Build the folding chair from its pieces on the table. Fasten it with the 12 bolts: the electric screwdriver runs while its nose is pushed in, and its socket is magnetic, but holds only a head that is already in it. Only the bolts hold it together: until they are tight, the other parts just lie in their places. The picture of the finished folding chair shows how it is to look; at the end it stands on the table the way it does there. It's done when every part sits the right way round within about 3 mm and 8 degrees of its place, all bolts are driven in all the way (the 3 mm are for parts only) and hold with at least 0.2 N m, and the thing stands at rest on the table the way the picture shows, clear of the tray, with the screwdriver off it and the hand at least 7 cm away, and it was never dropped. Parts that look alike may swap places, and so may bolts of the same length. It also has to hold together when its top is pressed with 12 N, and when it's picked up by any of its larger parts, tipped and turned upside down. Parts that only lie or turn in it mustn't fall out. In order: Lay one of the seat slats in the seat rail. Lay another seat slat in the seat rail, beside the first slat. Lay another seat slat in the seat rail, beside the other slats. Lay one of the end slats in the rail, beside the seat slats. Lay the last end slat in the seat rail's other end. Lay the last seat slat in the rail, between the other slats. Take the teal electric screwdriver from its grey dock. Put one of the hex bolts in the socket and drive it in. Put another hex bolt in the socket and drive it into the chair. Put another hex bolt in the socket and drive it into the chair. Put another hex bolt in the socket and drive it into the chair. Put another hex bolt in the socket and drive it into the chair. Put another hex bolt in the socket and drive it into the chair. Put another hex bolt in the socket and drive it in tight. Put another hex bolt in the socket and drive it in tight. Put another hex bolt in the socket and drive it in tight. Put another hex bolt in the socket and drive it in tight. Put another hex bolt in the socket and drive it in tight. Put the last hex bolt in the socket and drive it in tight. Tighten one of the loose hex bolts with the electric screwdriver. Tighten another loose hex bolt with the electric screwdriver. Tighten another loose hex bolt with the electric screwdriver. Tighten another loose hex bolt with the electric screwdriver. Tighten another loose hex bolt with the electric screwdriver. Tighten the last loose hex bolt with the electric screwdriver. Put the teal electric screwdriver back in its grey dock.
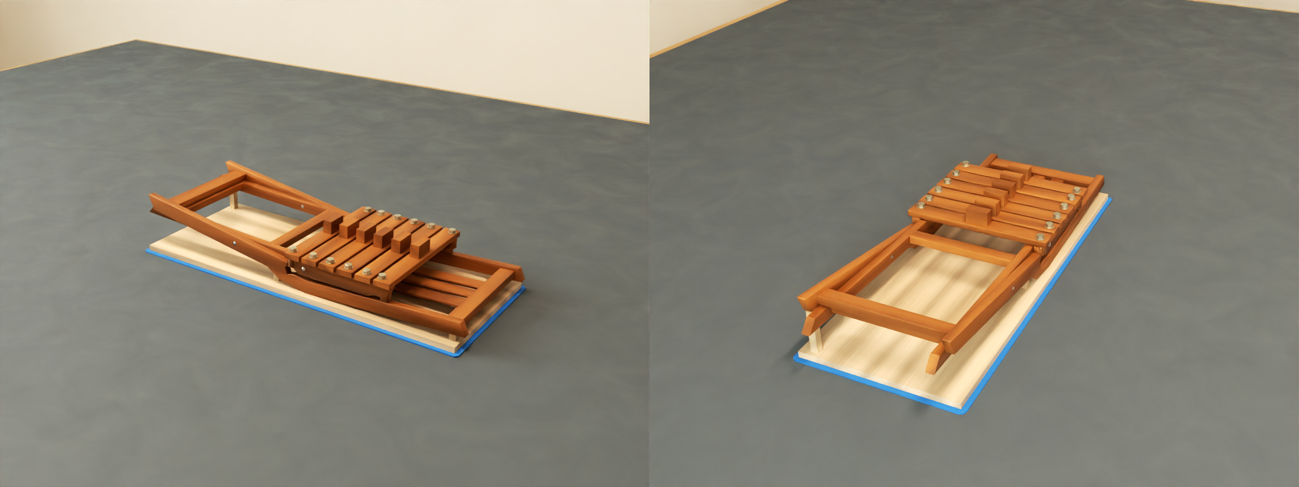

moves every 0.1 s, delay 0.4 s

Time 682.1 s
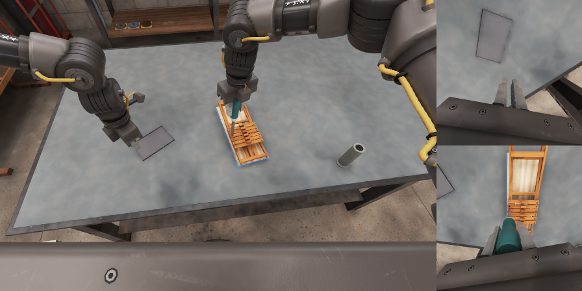C558 R516634366499600501587500549034e563540334 L436644340501600500570500429010e387541323 E500558

R500505499
hold
R501504500
hold
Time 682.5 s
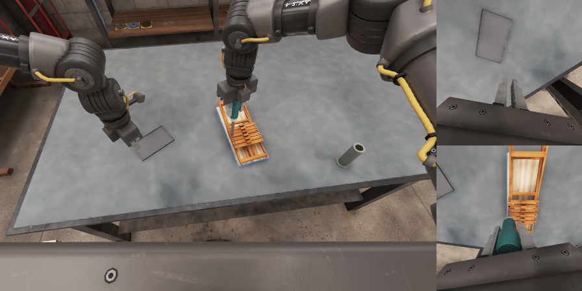C558 R516635366499600501587500549034e563541334 L436644340501600500570500429010e387541323 E500558

hold
hold
R500504500
hold
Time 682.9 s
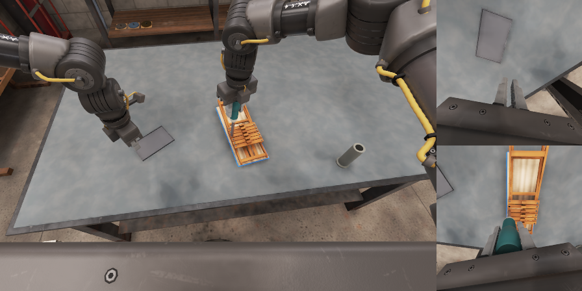C558 R516635366499600501587500549034e563541334 L436644340501600500570500429010e387541323 E500558

hold
hold
R500504499
R500505499
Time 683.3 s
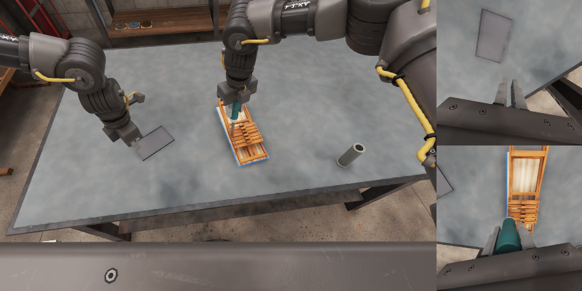C558 R516636366499600501587500549034e563542334 L436644340501600500570500429010e387541323 E500558

hold
R501503500
hold
hold
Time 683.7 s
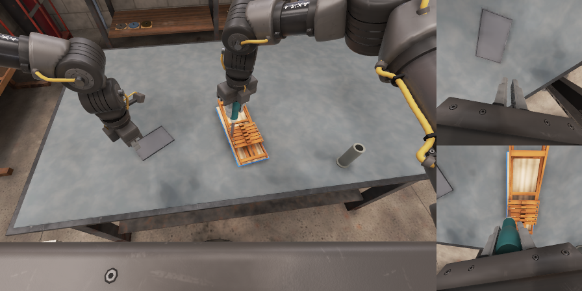C558 R516636366499600501587500549034e563542334 L436644340501600500570500429010e387541323 E500558

R500504499
hold
hold
R500503500
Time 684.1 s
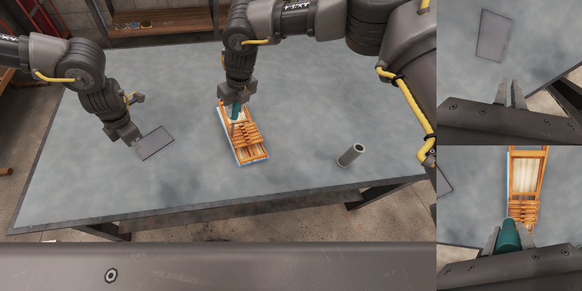C558 R516636366499600501587500549034e563542334 L436644340501600500570500429010e387541323 E500558

hold
hold
hold
hold
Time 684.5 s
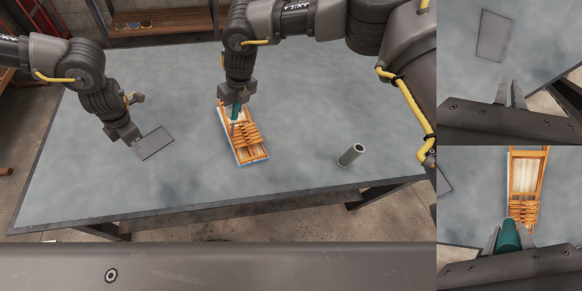C558 R516636366499600502587500549034e563542334 L436644340501600500570500429010e387541323 E500558

hold
hold
hold
hold
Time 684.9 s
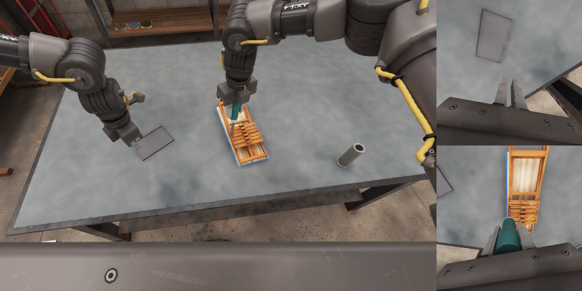C558 R516636366499600501587500549034e563542334 L436644340501600500570500429010e387541323 E500558

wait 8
R501500500
R501498499
R500501499
R500504499
R500505499
R500505499
hold
hold
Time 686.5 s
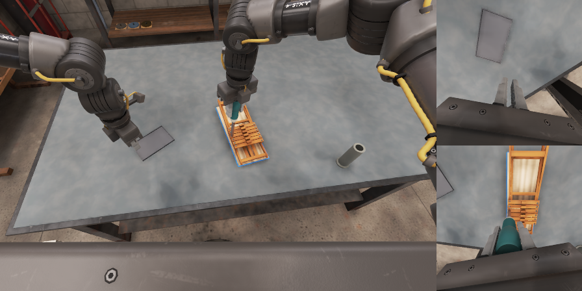C558 R516635366499600501587500549034e563541334 L436644340501600500570500429010e387541323 E500558

R499500500499498500500
R499498500499496500500
R499497500500496500500
R500497499
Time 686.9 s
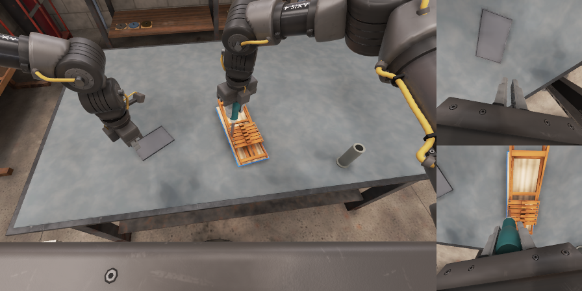C558 R516636366499600502587500549034e563542334 L436644340501600500570500429010e387541323 E500558

R500495500
R500494500
R500494500
hold
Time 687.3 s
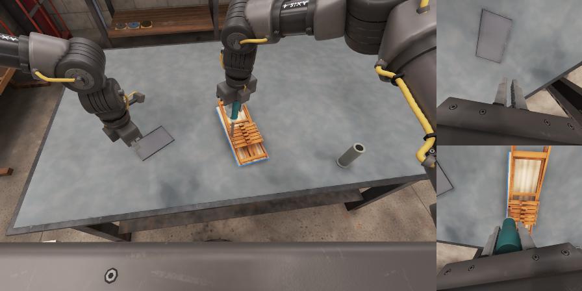C558 R515635366500600501585499553034e562541334 L436644339501600500570500429010e387541323 E500558

hold
hold
hold
hold
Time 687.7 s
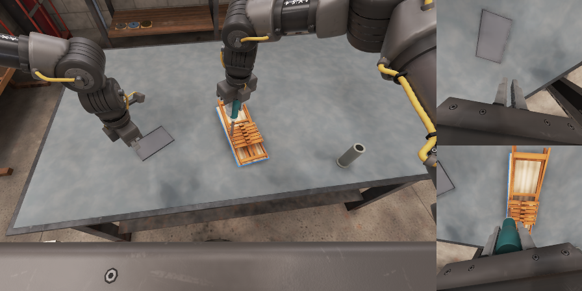C558 R515634366499600501585500553034e563540334 L436644339501600500570500429010e387541323 E500558

hold
hold
hold
hold
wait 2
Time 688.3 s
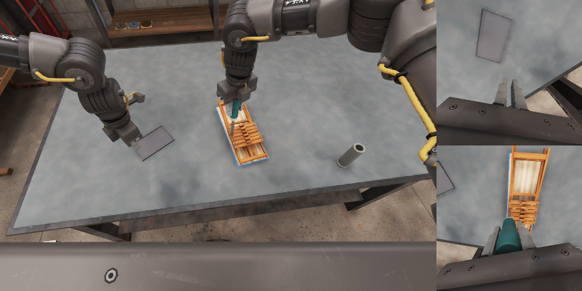C558 R515634366499600501585500553034e563540334 L436644339501600500570500429010e387541323 E500558

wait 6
R500498500
R499495503500501500500
R498493507500502500500
R498494509500503500500
R498498510500503500500
R498502507
R499504503500501500500
R499503501
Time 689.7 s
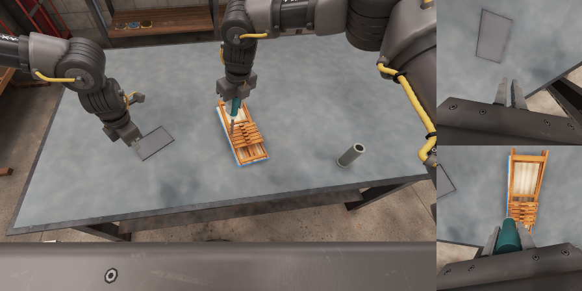C558 R515632368499600501586500551034e561539334 L436644340501600500570500429010e387541323 E500558

R500501500
R500500498
R501500497
R501500499
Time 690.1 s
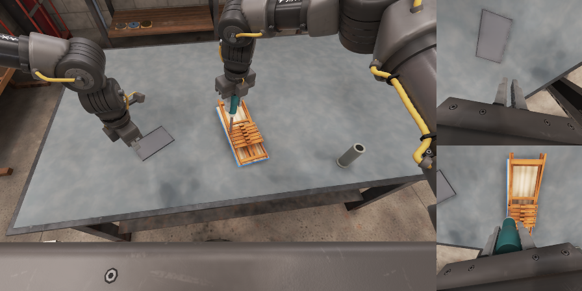C558 R514633370500600501587500549034e559541334 L436644339501600500570500429010e387541323 E500558

R501500501
R500500500
R498500498
R500500497
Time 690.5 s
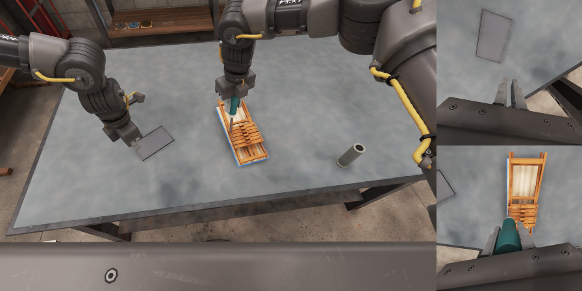C558 R515634370500600501587500549034e560541334 L436644339501600500570500429010e387541323 E500558

R502500499
R501500501
R498500502
R498501499
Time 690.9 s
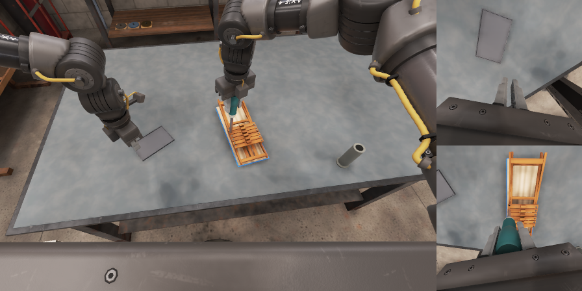C558 R514634370500600502587499549034e560541334 L436644340501600500570500429010e387541323 E500558

R500501496
R501501497
R501501500
hold
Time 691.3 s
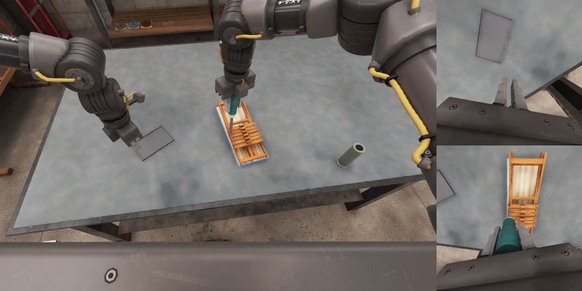C558 R514634370500600501587500549034e559541334 L436644339501600500570500429010e387541323 E500558

hold
hold
hold
hold
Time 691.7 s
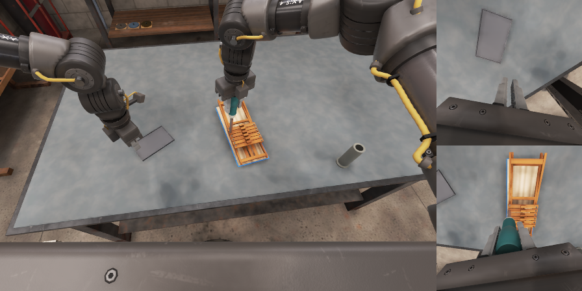C558 R514634370499600502587500549034e560541334 L436644340501600500570500429010e387541323 E500558

hold
hold
hold
hold
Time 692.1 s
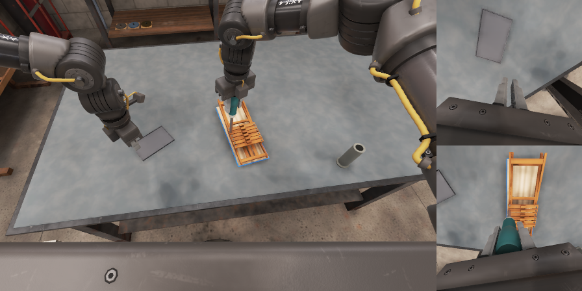C558 R514634370499600502587500549034e560541334 L436644340501600500570500429010e387541323 E500558

hold
hold
hold
hold
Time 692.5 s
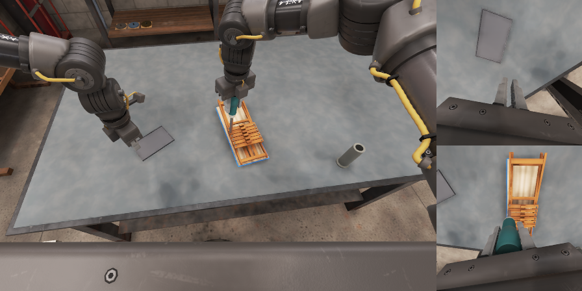C558 R514634370499600502587500549034e560541334 L436644340501600500570500429010e387541323 E500558

hold
hold
hold
R500502500
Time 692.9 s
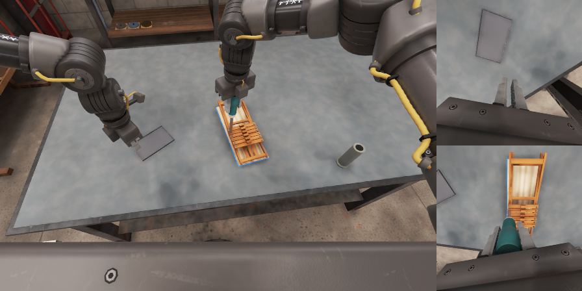C558 R514634370499600502587500549034e560541334 L436644340501600500570500429010e387541323 E500558

R500504499
R501506499
R501506499
R501506500
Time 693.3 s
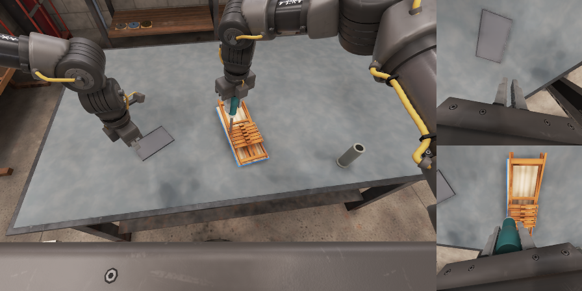C558 R514634370499600502587500549034e560541334 L436644340501600500570500429010e387541323 E500558

hold
hold
hold
hold
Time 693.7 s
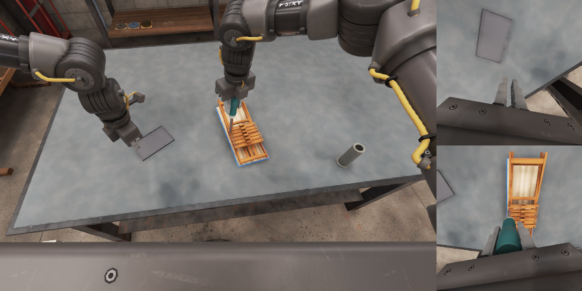C558 R515635370499600502587500549034e560542334 L436644340501600500570500429010e387541323 E500558

R500504500
hold
hold
hold
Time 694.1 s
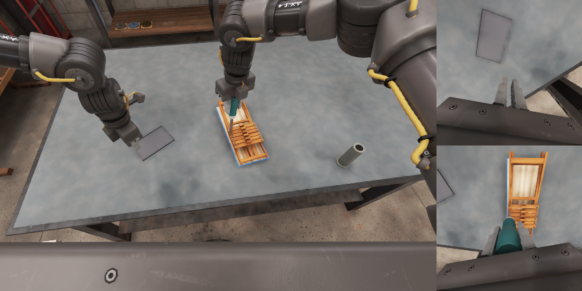C558 R515635370499600502587500549034e560542334 L436644340501600500570500429010e387541323 E500558

hold
hold
hold
R500504500
